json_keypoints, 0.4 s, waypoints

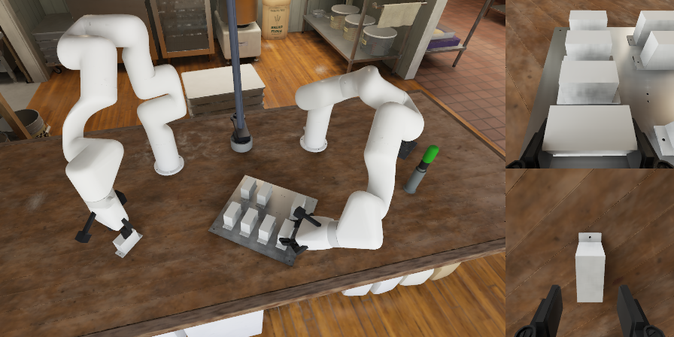R 421 -470 865, 0 0 -100, -64 -77 0, 55. L 529 57 820, -52 -65 -55, -78 62 1, 66. Camera 989 -172 1624, -68 16 -71, 22 98 0
{"right": {"points": [420.9, -469.8, 984.7, 444.8, -441.7, 864.6, 396.7, -499.0, 864.9]}, "left": {"points": [591.2, 135.5, 886.2, 494.9, 83.8, 820.8, 562.1, 30.6, 819.9]}}

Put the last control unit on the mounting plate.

{"right": {"points": [419.9, -469.1, 938.7, 443.9, -441.0, 818.5, 395.8, -498.3, 818.9]}, "left": {"points": [591.0, 134.2, 874.2, 498.5, 79.4, 808.7, 558.2, 32.3, 808.0]}}
